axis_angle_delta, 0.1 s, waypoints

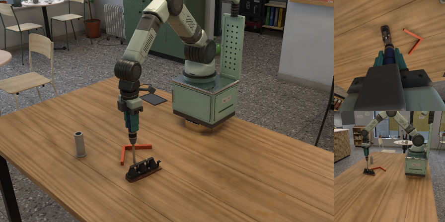R 518 61 222, -1 0 -100, -16 -99 0, 31. Camera 1294 986 883, -65 -62 -45, -69 73 -1

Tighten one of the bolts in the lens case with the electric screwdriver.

position: 0.2 -0.2 -2.1; rotation: 0.83 -0.02 -0.56 0.4; gripper: 0.0
